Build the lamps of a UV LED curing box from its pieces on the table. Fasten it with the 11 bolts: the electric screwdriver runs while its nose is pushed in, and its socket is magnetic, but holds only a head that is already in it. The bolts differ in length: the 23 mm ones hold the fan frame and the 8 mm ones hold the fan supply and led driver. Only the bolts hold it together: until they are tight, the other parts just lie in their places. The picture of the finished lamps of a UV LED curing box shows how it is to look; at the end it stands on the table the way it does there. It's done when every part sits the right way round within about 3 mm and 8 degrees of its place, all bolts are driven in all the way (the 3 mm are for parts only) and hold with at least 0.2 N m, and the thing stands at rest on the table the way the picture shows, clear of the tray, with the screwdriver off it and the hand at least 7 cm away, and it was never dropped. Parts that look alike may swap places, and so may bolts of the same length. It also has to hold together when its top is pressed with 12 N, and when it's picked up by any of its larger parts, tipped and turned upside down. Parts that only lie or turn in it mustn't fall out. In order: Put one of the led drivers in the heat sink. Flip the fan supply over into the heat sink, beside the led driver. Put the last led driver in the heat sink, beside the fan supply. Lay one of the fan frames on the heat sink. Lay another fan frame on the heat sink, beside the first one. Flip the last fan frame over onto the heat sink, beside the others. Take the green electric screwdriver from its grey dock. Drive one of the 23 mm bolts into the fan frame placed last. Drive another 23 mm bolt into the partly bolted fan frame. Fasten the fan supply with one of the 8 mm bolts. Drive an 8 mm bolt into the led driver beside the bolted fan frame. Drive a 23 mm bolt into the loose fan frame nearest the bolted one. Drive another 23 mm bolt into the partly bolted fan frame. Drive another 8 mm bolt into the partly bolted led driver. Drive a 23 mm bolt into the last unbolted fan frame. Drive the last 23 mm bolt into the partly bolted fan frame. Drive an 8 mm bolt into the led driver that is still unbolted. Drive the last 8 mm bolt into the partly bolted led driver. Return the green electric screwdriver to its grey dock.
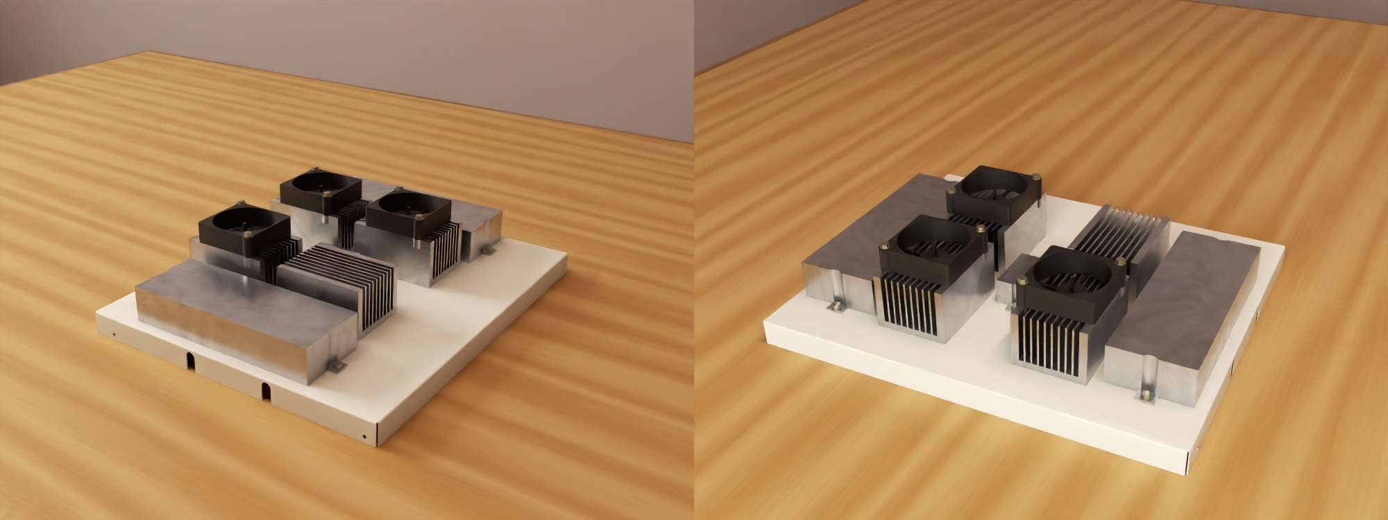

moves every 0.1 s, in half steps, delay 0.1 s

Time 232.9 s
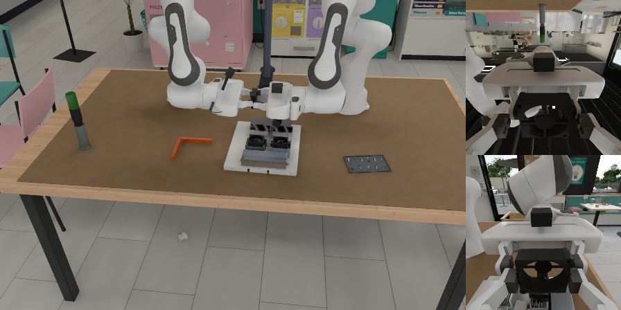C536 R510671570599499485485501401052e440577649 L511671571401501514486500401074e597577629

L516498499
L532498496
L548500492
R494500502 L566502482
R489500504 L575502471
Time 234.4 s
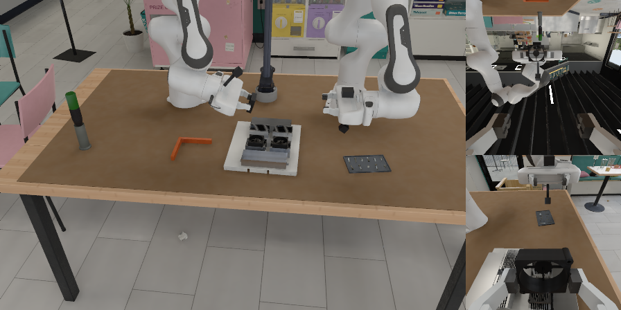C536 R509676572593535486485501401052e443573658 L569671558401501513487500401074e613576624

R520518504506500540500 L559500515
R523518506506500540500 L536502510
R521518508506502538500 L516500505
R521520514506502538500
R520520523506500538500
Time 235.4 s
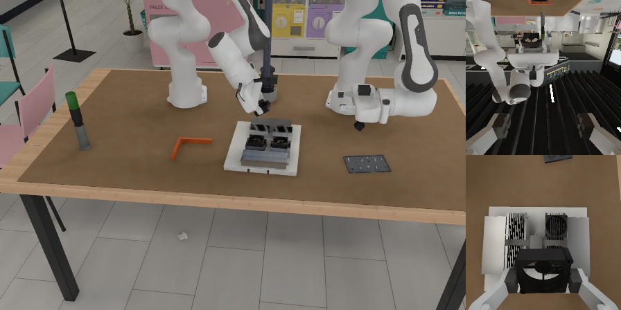C536 R519687581549587493483502401052e451572663 L580671561401501514486500401074e617576624

R530528528505500536500
R535530527505500536500
R541534529505500536500
R543538531506500532500
R546544534504500528500
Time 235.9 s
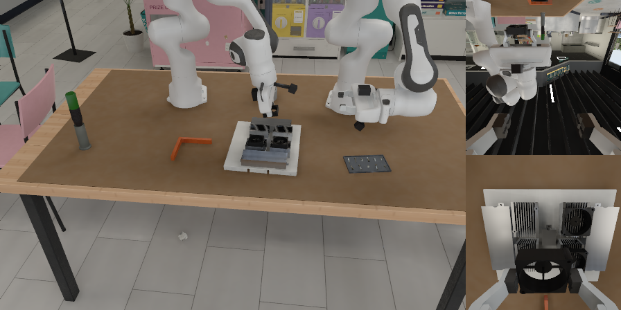C536 R528695588517598498482501402052e455575658 L580671561401501514486500401074e617576624

R550546533503500524500
R546544528502500518500
R535542518502500512500
R519530509
R508520504
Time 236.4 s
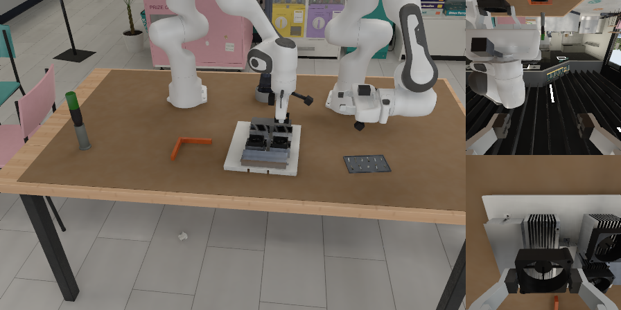C536 R539707595499600501482501402052e465581650 L580671561401501514486500401074e617576624

hold
hold
hold
R500500500
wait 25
R500506500
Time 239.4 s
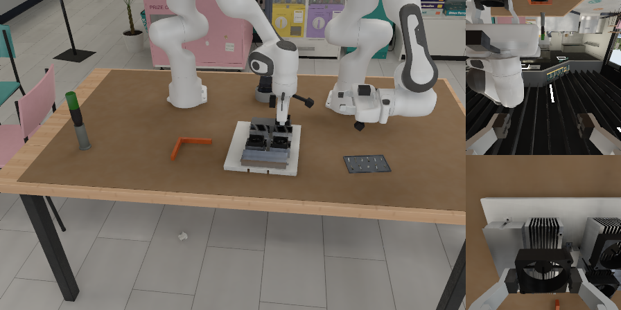C536 R539708595500600501482501402052e466582648 L580671561401501514486500401074e617576624

R500512500
R501520497498500501500
R501524497
R500528500
R502524499
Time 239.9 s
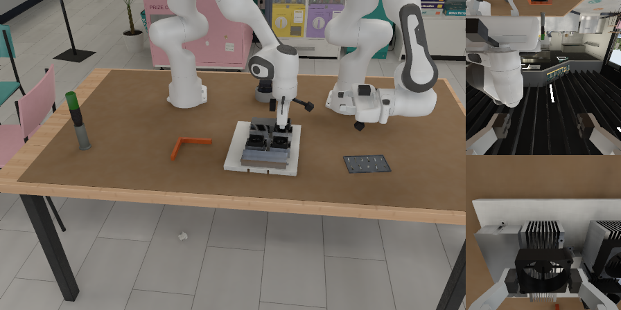C536 R539713595499600500481500402052e468584646 L580671561401501514486500401074e617576624

R502518499
R500510500
R499506498
R499506498
R500504500
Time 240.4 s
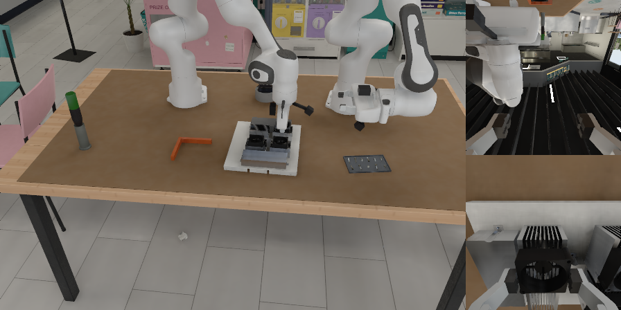C536 R539716595500600500482500402052e470586644 L580671561401501514486500401074e617576624

hold
R501502502
hold
hold
hold
hold
hold
hold
hold
hold
hold
hold
hold
hold
hold
hold
hold
hold
hold
hold
hold
hold
hold
hold
hold
hold
hold
hold
hold
hold
hold
hold
hold
R500504500
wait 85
R500504500500500500514 L500502500500500500460
R500504500500500500510 L501506497503500497460
L503510497508500491460
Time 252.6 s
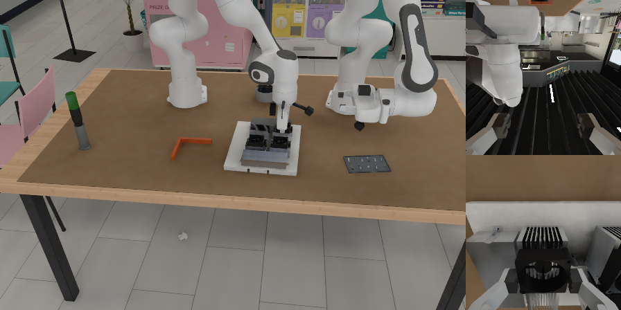C536 R540717595500600500482500402052e470587644 L580671561401501514486500401074e617576624

L505516496514498483460
L508522498518496478465
L509524495521496475500
R500496500 L512526492525496471500
R500490500 L512526492524496470500
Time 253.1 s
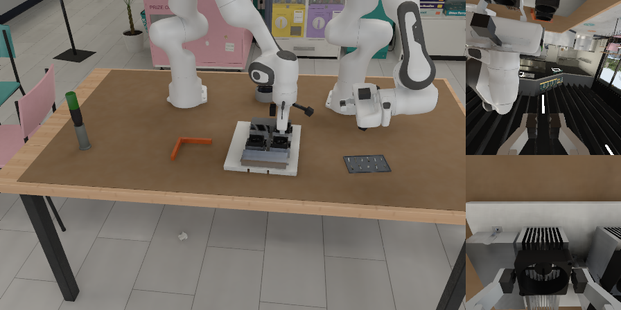C536 R540717595500600500482500402062e470587644 L582676560402514513489515402011e617575626

R500480500 L512526492524494470500
R498468501 L512528492524492470500
R490458501 L513530494523490472500
R475454501 L512528492523488472500
R453456502500496500500 L512528492522488470500
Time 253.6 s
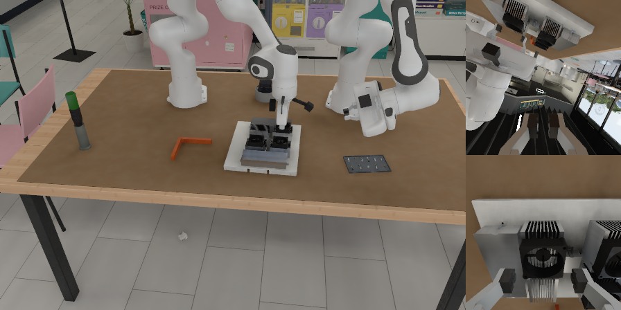C536 R539711595500600499482499402062e467583647 L585683558407536513503539408011e617574629

R431464500501494502500 L512526492520488471500
R416470499501492502500 L513526494520486471500
R408478499503492501500 L513526494520484471500
R405480496502492499500 L513528494518484471500
R403482490500492500500 L513528494518482471500
